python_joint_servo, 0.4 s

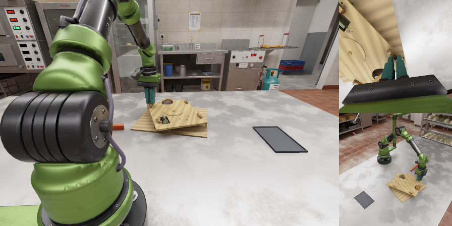R joints 3 44 -5 79 -14 67 -9, 506 -55 58, 0 0 -100, 32 95 0, 11. Camera -174 -122 314, 90 -2 -43, -3 -100 -1
arm.servo_j([0.048, 0.763, -0.091, 1.385, -0.247, 1.173, -0.154])
arm.gripper.move(0.011)

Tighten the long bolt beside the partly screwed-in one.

arm.servo_j([0.131, 0.762, 0.050, 1.386, -0.364, 1.168, -0.693])
